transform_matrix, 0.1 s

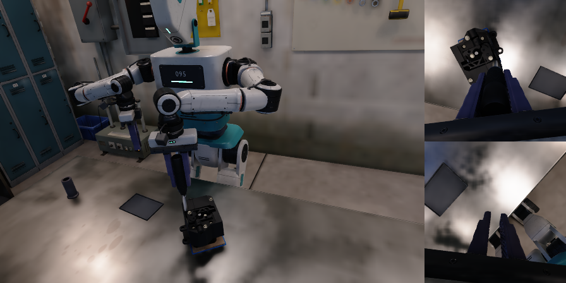R 339 -139 178, 0 0 -100, -86 -50 0, 18. L 533 187 211, -1 -1 -100, 42 -91 0, 33. Base. Camera 1073 581 703, -78 -40 -48, -41 91 -9
right matrix: 0.503 -0.864 0.000 0.339 -0.864 -0.503 0.003 -0.139 -0.002 -0.001 -1.000 0.178; gripper: 0.018
left matrix: 0.906 0.424 -0.007 0.533 0.424 -0.906 -0.006 0.187 -0.009 0.002 -1.000 0.211; gripper: 0.033
base: 0.000 0.000 0.000

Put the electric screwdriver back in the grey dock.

right matrix: 0.503 -0.864 -0.001 0.340 -0.864 -0.503 0.002 -0.139 -0.003 0.000 -1.000 0.178
left matrix: 0.906 0.423 -0.015 0.533 0.423 -0.906 -0.002 0.188 -0.014 -0.004 -1.000 0.205; gripper: 0.000
